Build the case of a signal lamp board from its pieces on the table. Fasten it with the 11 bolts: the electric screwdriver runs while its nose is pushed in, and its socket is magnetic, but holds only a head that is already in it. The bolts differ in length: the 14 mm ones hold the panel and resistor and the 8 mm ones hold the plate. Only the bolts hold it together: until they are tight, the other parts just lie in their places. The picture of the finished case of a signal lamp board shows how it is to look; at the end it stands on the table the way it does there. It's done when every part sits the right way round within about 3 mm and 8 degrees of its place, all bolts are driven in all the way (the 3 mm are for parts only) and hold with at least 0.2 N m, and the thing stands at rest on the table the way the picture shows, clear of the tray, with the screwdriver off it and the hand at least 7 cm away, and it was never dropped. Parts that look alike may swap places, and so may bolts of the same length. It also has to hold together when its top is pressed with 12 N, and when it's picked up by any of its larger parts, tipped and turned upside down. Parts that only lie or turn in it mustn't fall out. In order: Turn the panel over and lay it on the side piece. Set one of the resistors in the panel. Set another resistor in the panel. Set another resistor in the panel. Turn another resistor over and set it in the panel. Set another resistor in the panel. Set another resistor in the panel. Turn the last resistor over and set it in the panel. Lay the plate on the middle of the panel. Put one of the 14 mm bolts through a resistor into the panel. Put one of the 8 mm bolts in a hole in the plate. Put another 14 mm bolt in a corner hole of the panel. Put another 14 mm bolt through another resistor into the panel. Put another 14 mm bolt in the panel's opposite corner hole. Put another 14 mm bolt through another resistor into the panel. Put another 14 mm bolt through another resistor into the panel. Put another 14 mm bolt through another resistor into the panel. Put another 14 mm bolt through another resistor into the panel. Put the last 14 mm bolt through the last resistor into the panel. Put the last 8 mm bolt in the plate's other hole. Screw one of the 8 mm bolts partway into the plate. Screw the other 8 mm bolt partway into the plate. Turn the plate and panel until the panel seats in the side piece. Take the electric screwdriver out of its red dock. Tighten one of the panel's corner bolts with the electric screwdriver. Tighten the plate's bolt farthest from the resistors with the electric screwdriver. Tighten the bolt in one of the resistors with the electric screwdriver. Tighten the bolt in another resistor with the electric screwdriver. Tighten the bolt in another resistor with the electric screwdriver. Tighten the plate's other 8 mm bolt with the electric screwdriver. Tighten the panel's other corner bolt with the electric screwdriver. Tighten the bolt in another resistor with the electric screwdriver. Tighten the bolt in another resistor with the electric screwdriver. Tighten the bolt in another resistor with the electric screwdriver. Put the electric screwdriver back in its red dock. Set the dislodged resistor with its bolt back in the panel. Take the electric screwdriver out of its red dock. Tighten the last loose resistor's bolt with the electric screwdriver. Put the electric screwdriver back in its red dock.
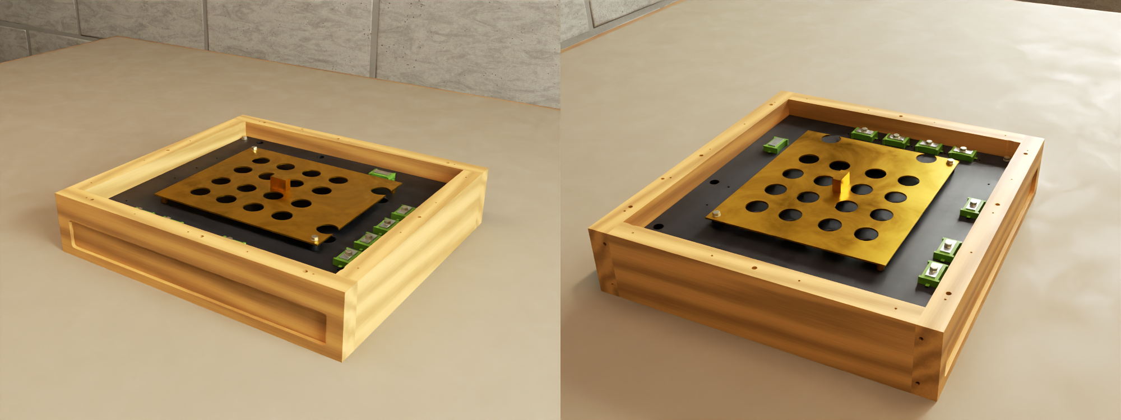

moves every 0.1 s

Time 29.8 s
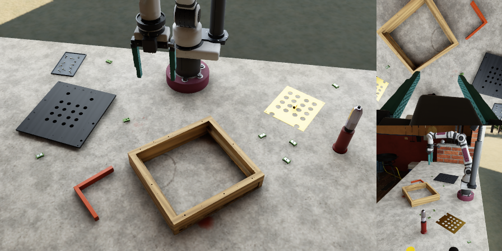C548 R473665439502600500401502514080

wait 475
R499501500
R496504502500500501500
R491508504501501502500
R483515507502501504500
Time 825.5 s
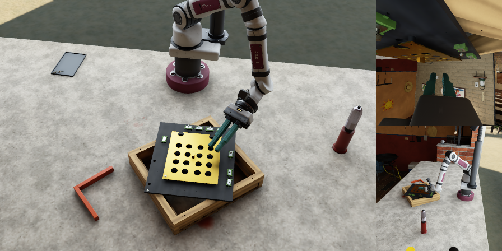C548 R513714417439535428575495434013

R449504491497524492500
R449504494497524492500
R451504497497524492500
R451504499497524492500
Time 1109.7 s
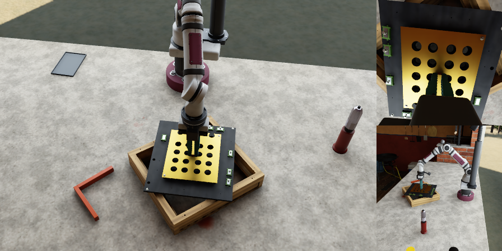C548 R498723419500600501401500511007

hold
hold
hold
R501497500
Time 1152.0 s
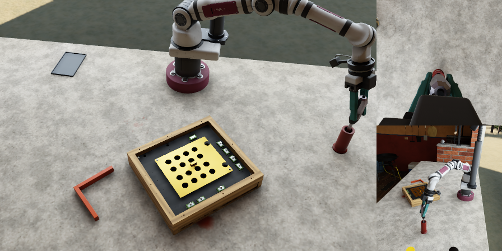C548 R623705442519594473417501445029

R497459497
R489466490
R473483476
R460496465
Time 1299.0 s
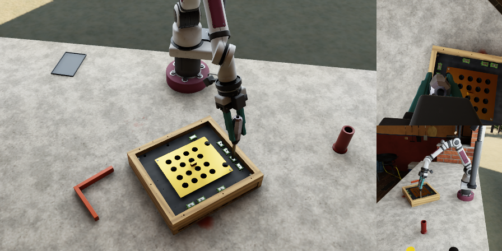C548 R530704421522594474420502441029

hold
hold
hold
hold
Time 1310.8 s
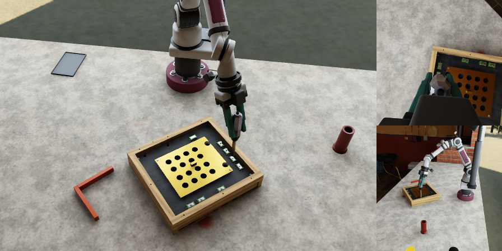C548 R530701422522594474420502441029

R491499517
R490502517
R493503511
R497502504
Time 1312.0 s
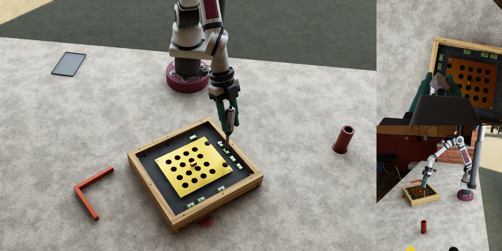C548 R526703428521594473420501441029

hold
hold
hold
hold
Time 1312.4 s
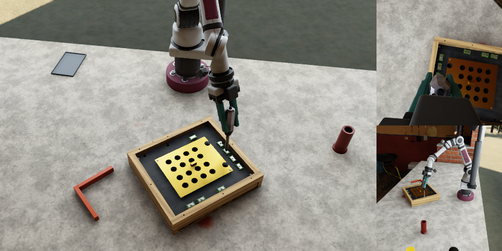C548 R526703428521594473420502441029

R500500500
R500498500
hold
hold
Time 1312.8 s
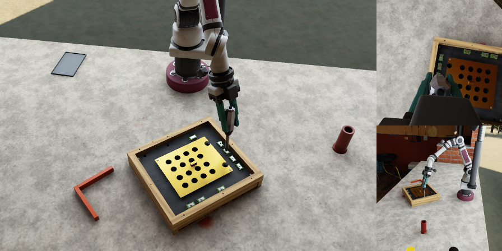C548 R526703428522594474420502441029

hold
hold
hold
hold
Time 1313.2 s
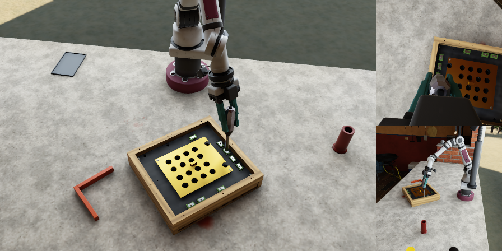C548 R526703428522594474420502441029

R500500500
R500502500
R500503500
R501504500
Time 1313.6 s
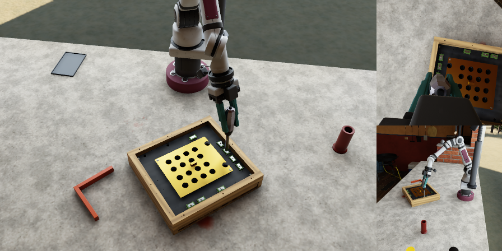C548 R526703428522594474420502441029

hold
R500503500
R500503500
hold
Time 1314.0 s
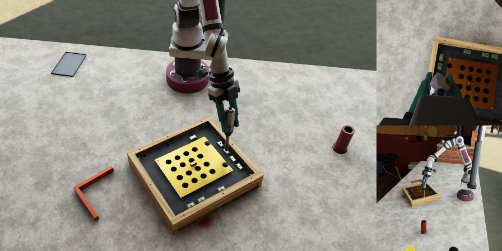C548 R526704428522594474420502441029

R501503500
hold
hold
R500503500
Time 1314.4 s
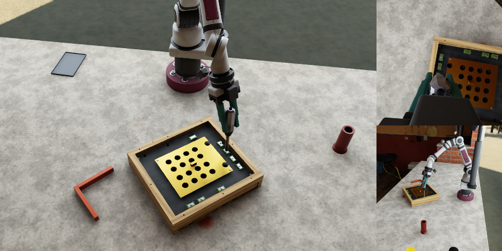C548 R526704428521594474420502441029

hold
R500504500
hold
hold
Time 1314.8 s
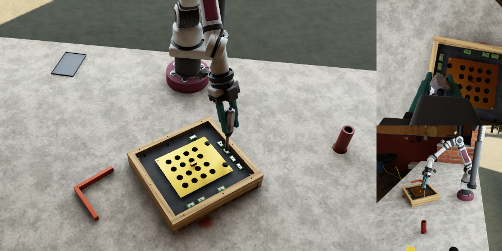C548 R526704428522594474420502441029

hold
hold
hold
hold
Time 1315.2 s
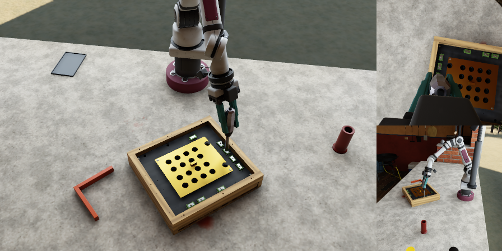C548 R526704428522594474420502441029

hold
hold
R501503500
hold
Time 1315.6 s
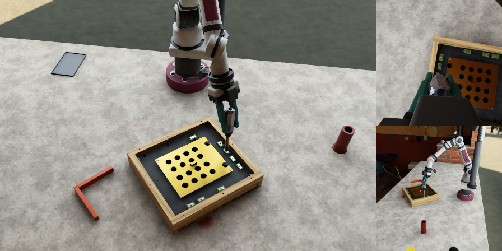C548 R526704428522594474420502441029

hold
hold
R500503500
R500504500
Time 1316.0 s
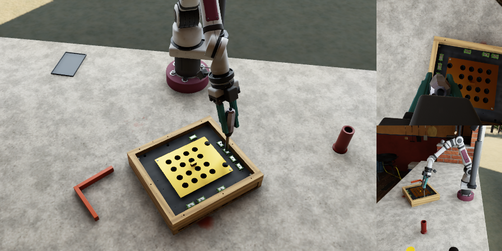C548 R526704428521594474420502441029

hold
hold
hold
hold
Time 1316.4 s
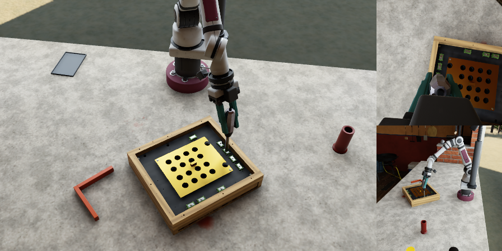C548 R526705428522594474420502441029

hold
R500503500
hold
hold
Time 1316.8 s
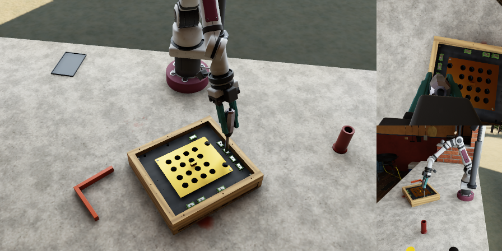C548 R526705428522594474420502441029

hold
R500503499
hold
R500503500
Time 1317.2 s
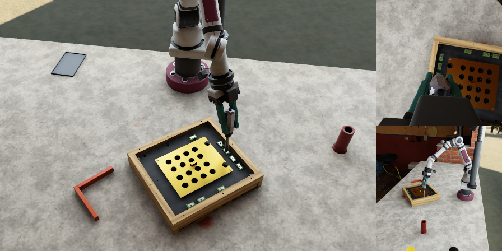C548 R526705428522594474420502441029

hold
hold
hold
hold
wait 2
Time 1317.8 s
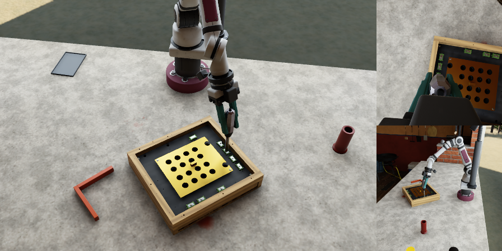C548 R526705428522594474420502441029

R500501499
R500499500
R500499500
hold
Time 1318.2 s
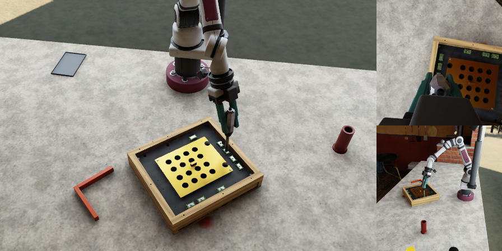C548 R526704428522594474420502441029

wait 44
R500500500
R500499500
R500498500
R500496500
R500493500
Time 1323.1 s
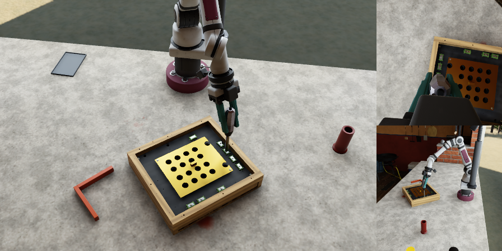C548 R526703428522594474420502441029

R500490501
R498490505
R493494515
R490499521
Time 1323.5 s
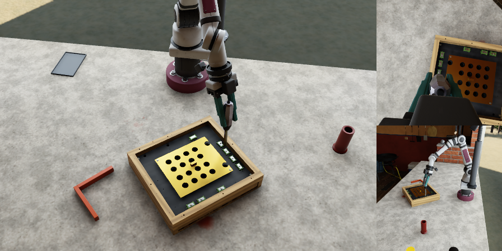C548 R524701432522594473420502441029

R493502517
R497503510
R499503504
R499502501
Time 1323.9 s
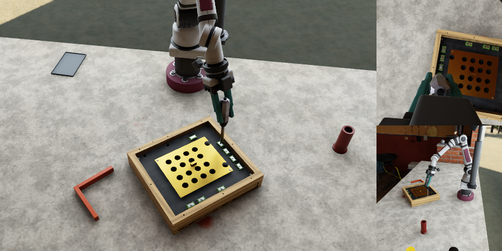C548 R522702436522594474420502441029

R499501500
R499501500
hold
R499501499
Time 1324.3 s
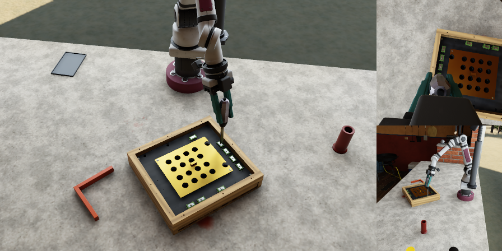C548 R522702436522594474420502441029

R499502499
hold
R500503500
R500504500
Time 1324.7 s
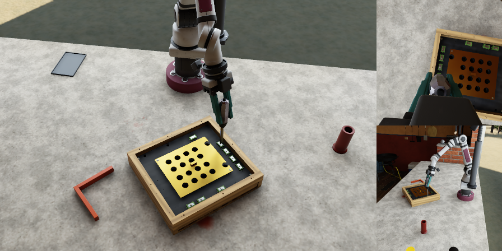C548 R522703435522594474420502441029

R500504500
R500504500
hold
R500503501
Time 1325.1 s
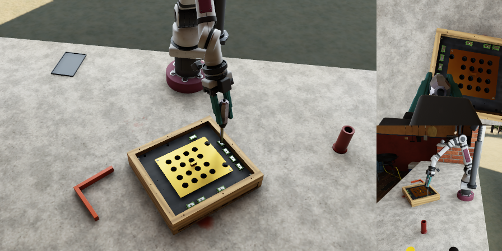C548 R522703436522594475420503441029

hold
R498502499
hold
hold
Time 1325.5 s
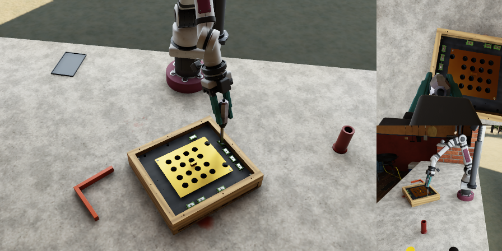C548 R522703436523594475420504441029

hold
R499501499
R499500499
R499499499
hold
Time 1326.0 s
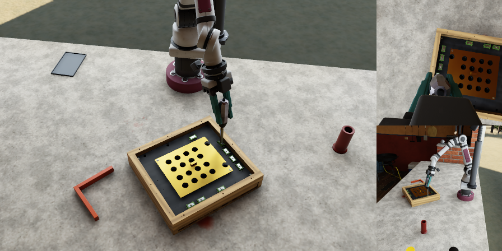C548 R522703435522594474420503441029

hold
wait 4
R500499500
R501498500
R502497501
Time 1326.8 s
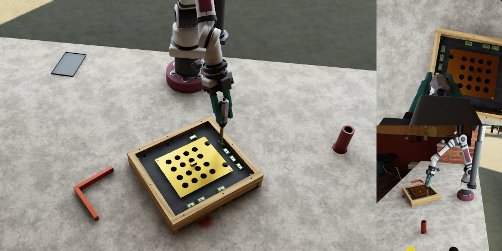C548 R522702436522594474419502441029

R502497501
R501499501
R501501501
R500501500
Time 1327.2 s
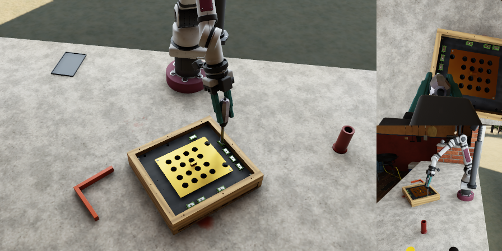C548 R522702436522594474420502441029

R499500499
R499500499
R499500499
R499501499
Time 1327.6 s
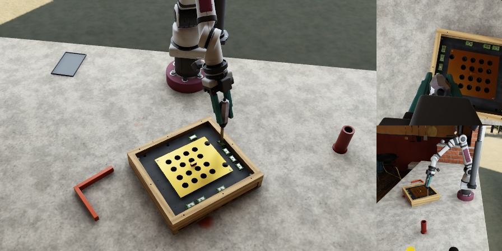C548 R522703436522594474420502441029

hold
R499502499
R499503499
R499504500
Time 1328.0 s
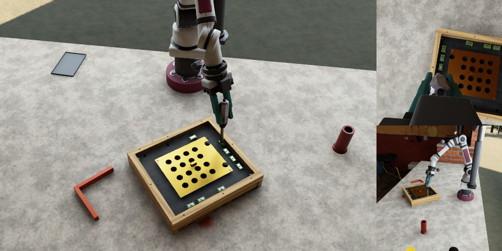C548 R522703435522594475420503441029

R499504500
hold
R499503499
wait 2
R498502499
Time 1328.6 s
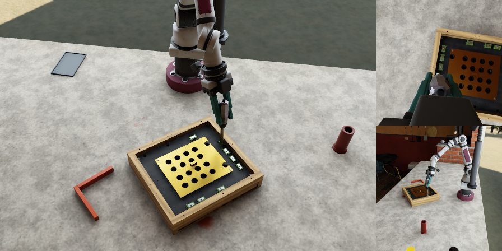C548 R522703436523594475420503441029

hold
hold
hold
R499501499
R499499499
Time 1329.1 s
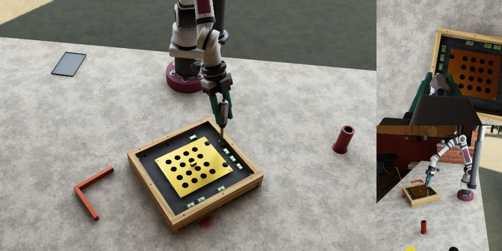C548 R522703435523594475420504441029

R499499499
hold
hold
hold
hold
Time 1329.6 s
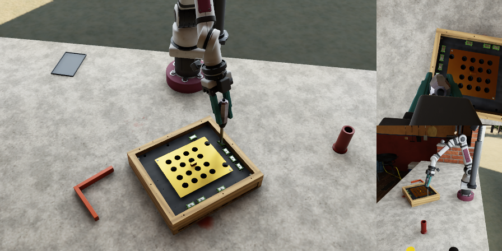C548 R522703435522594475420503441029

hold
R499500500
R499499500
R499498500
R500496500
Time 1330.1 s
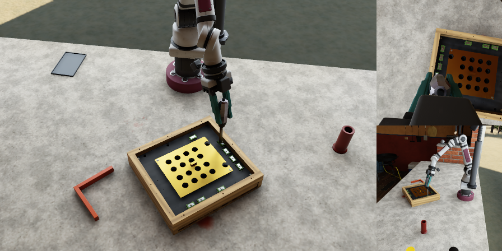C548 R521702435522594474420502441029

R500495500
R500492500
R500488500
R500480501
